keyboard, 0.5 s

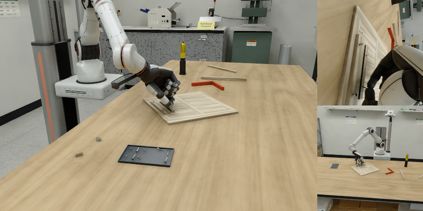R 56 373 1023, 61 77 -19, 25 4 97, 0, tips 24 55 154, 26 76 156, 9 62 97, -14 58 86, -30 57 78. Base. Camera 1167, 0 34 94, 100 1 0

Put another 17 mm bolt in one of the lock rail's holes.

> d1 f2
